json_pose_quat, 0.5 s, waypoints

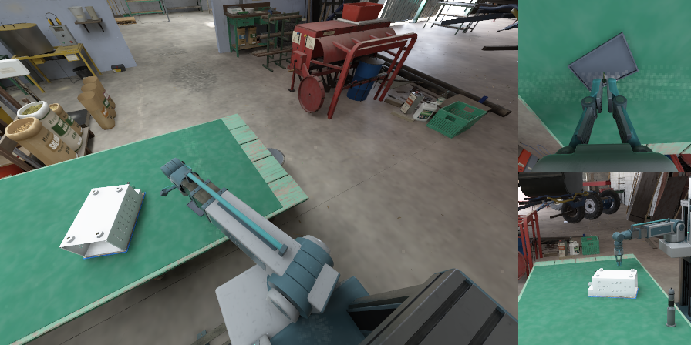R 574 196 73, 0 -8 -100, 100 -5 0, 6. Base. Head -28 50. Camera 23 133 806, 57 -31 -76, -47 -88 0
{"arm": {"position": [0.574, 0.196, 0.073], "rotation": [0.029, 0.724, 0.689, -0.029], "gripper": 0.006}, "base": [0.000, 0.000, 0.000], "head": [-0.493, 0.865]}

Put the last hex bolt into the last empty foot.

{"arm": {"position": [0.608, 0.249, 0.104], "rotation": [-0.130, 0.874, 0.469, -0.006], "gripper": 0.000}}
